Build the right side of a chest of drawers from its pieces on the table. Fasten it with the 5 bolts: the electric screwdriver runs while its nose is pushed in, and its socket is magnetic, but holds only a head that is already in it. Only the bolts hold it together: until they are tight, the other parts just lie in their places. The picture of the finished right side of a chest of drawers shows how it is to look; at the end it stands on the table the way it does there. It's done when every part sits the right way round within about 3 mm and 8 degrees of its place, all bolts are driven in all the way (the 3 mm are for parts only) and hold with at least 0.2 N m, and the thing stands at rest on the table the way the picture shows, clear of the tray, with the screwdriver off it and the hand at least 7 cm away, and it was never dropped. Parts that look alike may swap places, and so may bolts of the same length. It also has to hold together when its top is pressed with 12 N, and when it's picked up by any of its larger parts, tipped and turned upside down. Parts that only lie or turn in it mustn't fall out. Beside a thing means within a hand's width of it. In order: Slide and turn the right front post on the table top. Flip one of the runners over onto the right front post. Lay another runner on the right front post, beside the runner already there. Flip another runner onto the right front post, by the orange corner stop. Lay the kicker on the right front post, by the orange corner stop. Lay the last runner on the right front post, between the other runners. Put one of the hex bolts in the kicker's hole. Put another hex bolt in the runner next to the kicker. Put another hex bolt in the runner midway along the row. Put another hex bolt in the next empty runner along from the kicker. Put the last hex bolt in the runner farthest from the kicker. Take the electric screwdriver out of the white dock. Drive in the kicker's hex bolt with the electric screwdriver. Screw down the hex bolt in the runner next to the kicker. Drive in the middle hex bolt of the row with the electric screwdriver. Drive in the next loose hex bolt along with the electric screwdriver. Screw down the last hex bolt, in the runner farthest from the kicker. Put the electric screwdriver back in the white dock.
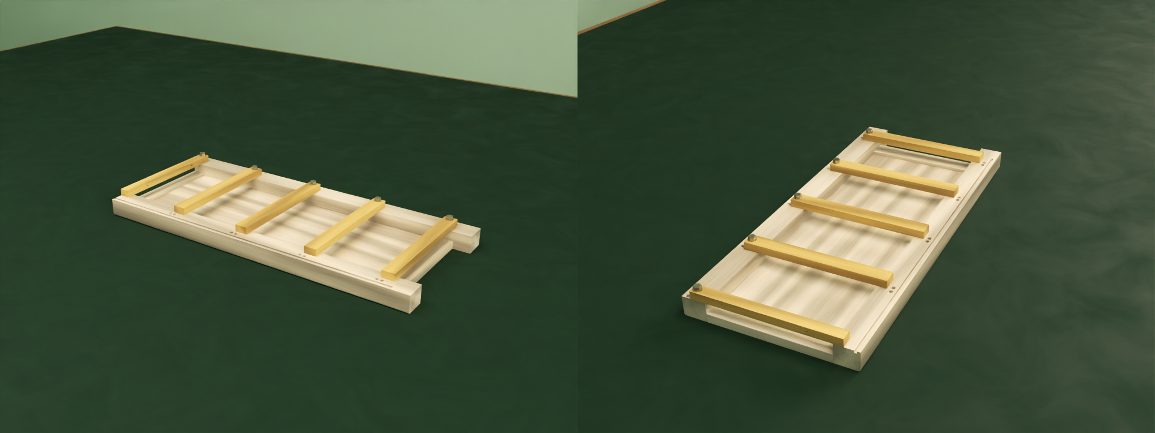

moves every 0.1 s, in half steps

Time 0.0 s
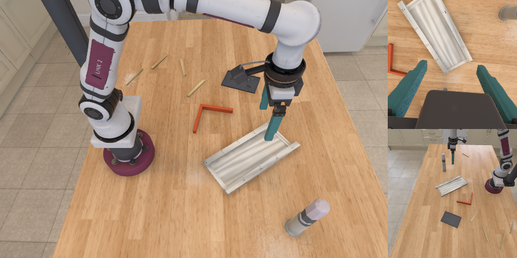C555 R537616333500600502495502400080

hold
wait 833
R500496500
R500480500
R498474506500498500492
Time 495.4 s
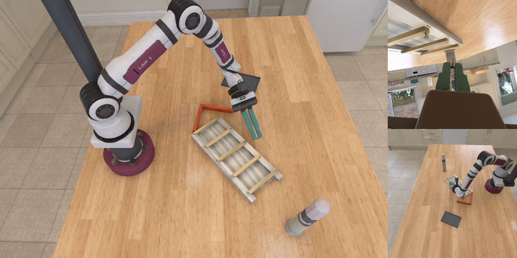C555 R543664350530543415595479523006

R506526456468480530500
R504528468476484522500
R502528480
R502524488496496504500
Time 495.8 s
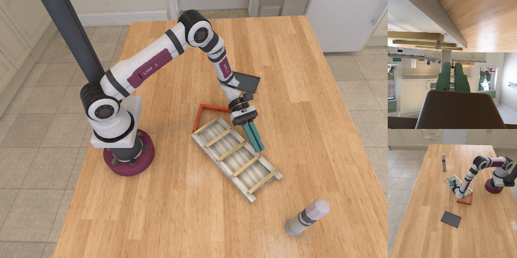C555 R544670343533533411594499534006

hold
hold
hold
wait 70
R500502500
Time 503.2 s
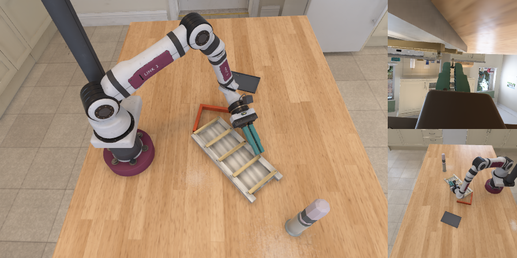C555 R544671342533533412594500535006

R500504500
R502506500
R502506500
R500506500
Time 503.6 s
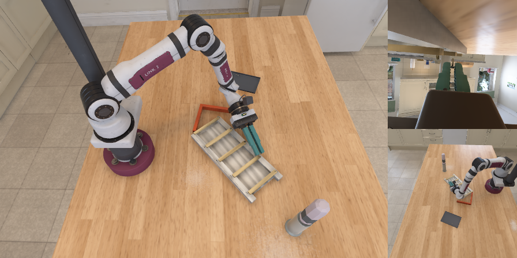C555 R544672342533533412594500535006

R500504500
hold
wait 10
R500502500
R500506500
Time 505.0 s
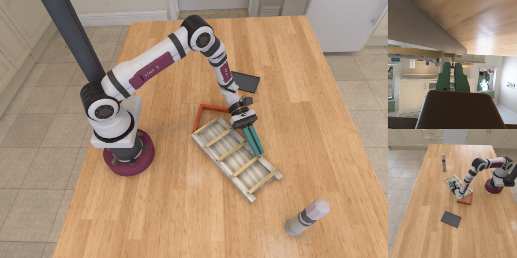C555 R544673342533533412594500535006

R500510500
hold
hold
hold
hold
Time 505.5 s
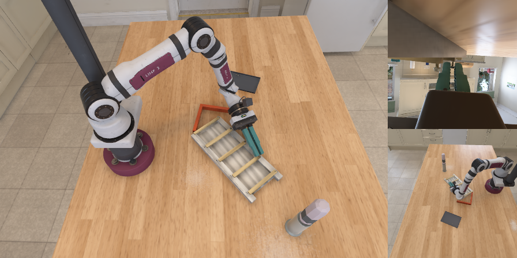C555 R544674342533533412594500535006

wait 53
R500502500
hold
R500502500
hold
hold
hold
hold
hold
hold
hold
hold
hold
hold
hold
hold
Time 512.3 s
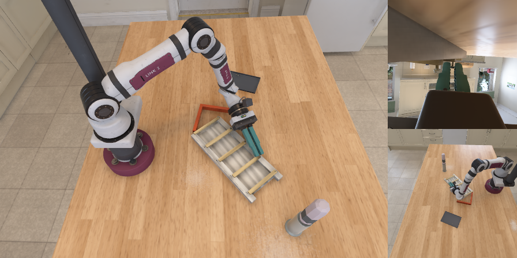C555 R544674342533533412594500535006

R500500500500500500515
R500500500500500500508
hold
hold
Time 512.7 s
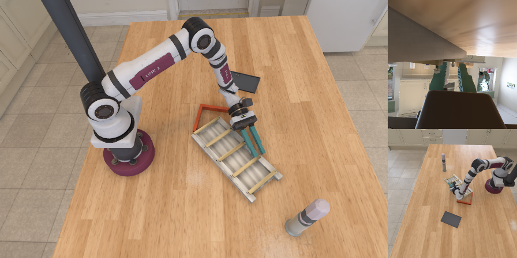C555 R544675342533533412594500535018

hold
hold
hold
hold
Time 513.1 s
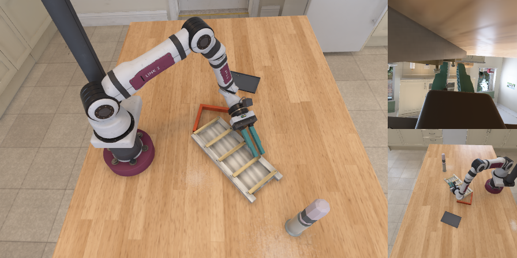C555 R544675342533533412594500535014

hold
hold
hold
hold
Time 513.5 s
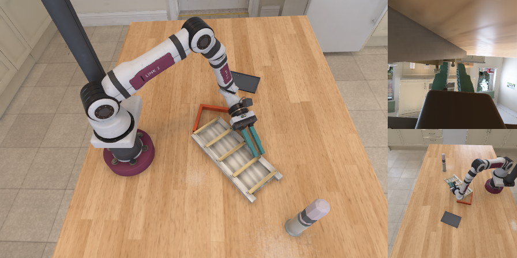C555 R544675342533533412594500535014

hold
hold
hold
hold
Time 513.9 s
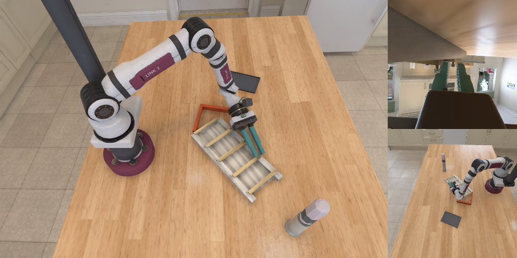C555 R544675342533533412594500535014

hold
hold
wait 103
R500498500
R500482502
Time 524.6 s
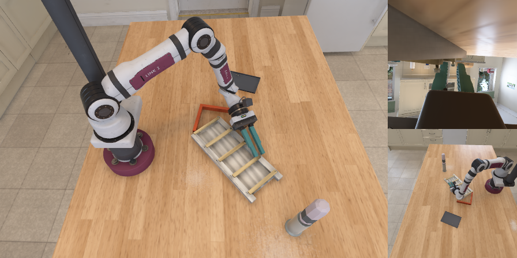C555 R544674342533533412594500535014

R500464506
R500462532508506502500
R500472566520512504500
R503484590526512508500
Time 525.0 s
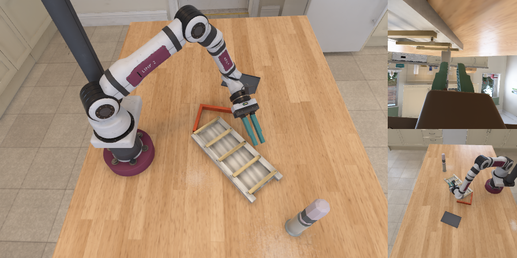C555 R544667351528541413595498530014

R503492598530510508503
R501498600532508508500
R499502602532504510496
R497504602532500510500
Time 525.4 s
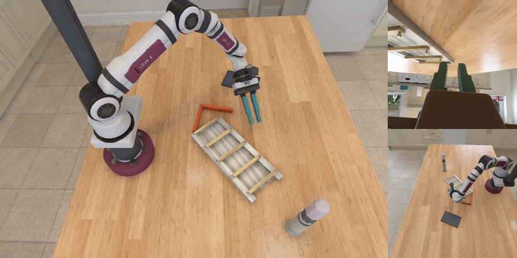C555 R544667372522561423597499526017

R497506600534498510495
R499506600534498510500
R499506602534498512500
R499506604534496512500
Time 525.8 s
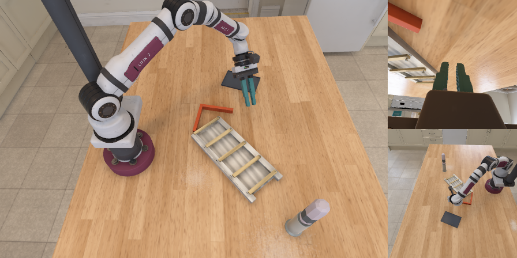C555 R544667392517578440596500527012

R499508606534494512500
R497510604534492512500
R497510600536492512503
R497510600536492512500
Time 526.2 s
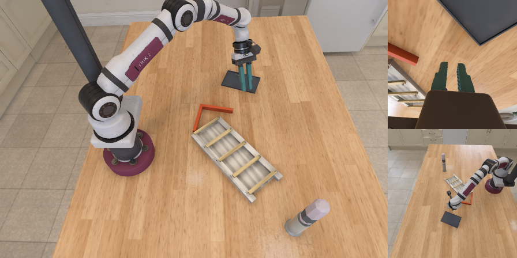C555 R543669413513591460595501532015

R495512600538492514496
R495512598538490514500
R495510596540490514500
R495512584538490514500
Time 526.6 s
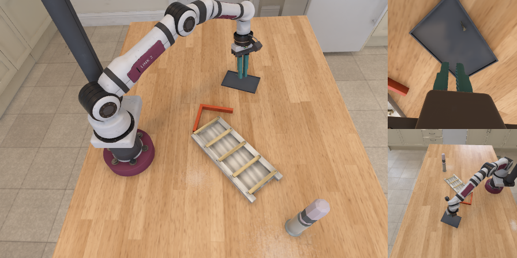C555 R541671433505599485592501539011

R494514570534492514500
R496514550524496510500
R496516534
R498512518506500502500
